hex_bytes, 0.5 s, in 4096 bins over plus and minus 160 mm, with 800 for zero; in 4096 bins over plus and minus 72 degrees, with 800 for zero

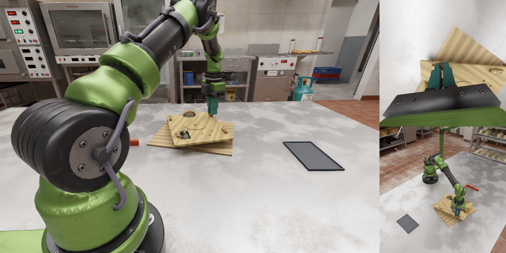R 91 254 688, 1 100 0, 46 0 -89, 9. Camera 314, -1 43 90, 100 1 0

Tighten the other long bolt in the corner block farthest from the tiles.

80280580080080081DEF5
